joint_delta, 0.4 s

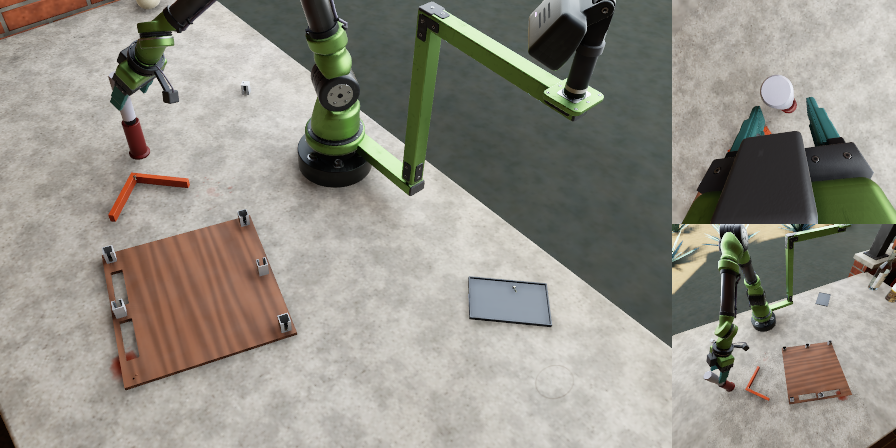R joints 24 8 -7 120 -51 37 62, 330 -283 175, 20 -54 -82, -94 -35 0, 62. Camera 659 857 970, -41 -54 -74, -79 61 0

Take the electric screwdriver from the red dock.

R503506499494504497496500
